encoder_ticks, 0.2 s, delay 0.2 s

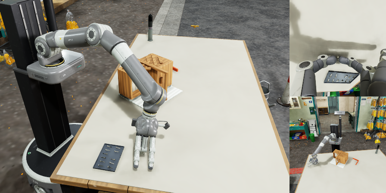R joints 0 66 -23 56 -14 75 22, 743 -198 9, -11 -23 -97, 55 -82 13, 6, tips 0 -16 158, 30 124 157, 0 13 160, -30 123 159. Torso joints 680. Base. Camera 1168 -934 855, -40 73 -55, 88 48 0
2050,2801,1789,2682,1891,2907,2295,6,0,-16,158,30,124,157,0,13,160,-30,123,159,680,0,0,2048

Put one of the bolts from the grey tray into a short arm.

2051,2808,1790,2679,1893,2901,2299,5,0,-16,157,30,124,158,0,13,160,-30,125,156,680,0,0,2048
